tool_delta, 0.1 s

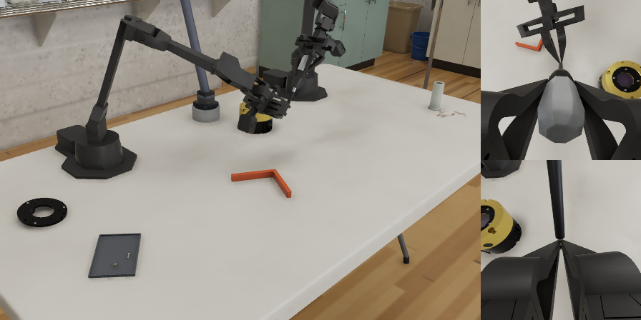R 132 584 1459, 50 69 53, 72 0 -69, 2. L 200 461 1532, -39 82 -42, -53 18 83, 33. Camera 703, 1 45 89, 100 -2 0

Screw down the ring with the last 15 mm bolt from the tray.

R500500500500500500498 L500500500500500526496
